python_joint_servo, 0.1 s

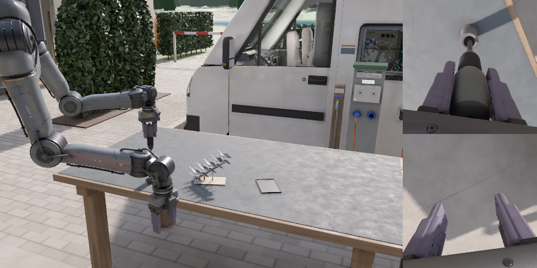R joints 6 -1 13 78 23 -82 25, 436 -351 130, 0 0 -100, 88 48 0, 60. L joints 19 4 -7 78 41 -99 60, 527 286 246, -1 0 -100, -100 -8 1, 37. Torso joints 666. Base. Camera 190 -1451 820, 31 90 -31, 94 -33 -1
right.servo_j([0.097, -0.026, 0.234, 1.362, 0.398, -1.438, 0.436])
right.gripper.move(0.060)
left.servo_j([0.336, 0.072, -0.121, 1.365, 0.707, -1.732, 1.047])
left.gripper.move(0.037)
torso.move(0.666)
base.move(0.000, 0.000, 0.000)

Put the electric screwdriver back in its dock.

left.servo_j([0.336, 0.031, -0.071, 1.295, 0.691, -1.647, 1.023])
left.gripper.move(0.000)
